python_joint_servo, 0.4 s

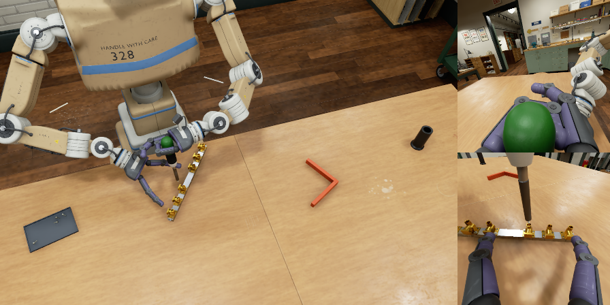R joints 49 40 -77 107 -10 -24 150, 472 -60 53, 58 67 -47, 76 -65 0, 126, tips 0 -75 146, 0 74 147. L joints 52 9 -43 77 -44 11 123, 472 -111 235, 13 -99 -3, -98 -13 -13, 0, tips 0 4 140, 0 19 67. Torso joints 432. Base. Camera 1150 -151 1131, -54 24 -81, 40 92 1
right.servo_j([0.847, 0.702, -1.349, 1.860, -0.170, -0.422, 2.622])
right.gripper.move(0.126)
right.move_thumb(0.000, -0.075, 0.146)
right.move_index(0.000, 0.074, 0.147)
left.servo_j([0.903, 0.152, -0.756, 1.348, -0.767, 0.196, 2.153])
left.gripper.move(0.000)
left.move_thumb(0.000, 0.004, 0.140)
left.move_index(0.000, 0.019, 0.067)
torso.move(0.432)
base.move(0.000, 0.000, 0.000)

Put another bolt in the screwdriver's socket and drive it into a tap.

right.servo_j([0.829, 0.696, -1.350, 1.857, -0.146, -0.429, 2.612])
left.servo_j([0.940, 0.097, -0.742, 1.110, -0.760, 0.303, 2.167])
left.move_thumb(0.000, -0.003, 0.138)
left.move_index(-0.002, -0.011, 0.021)
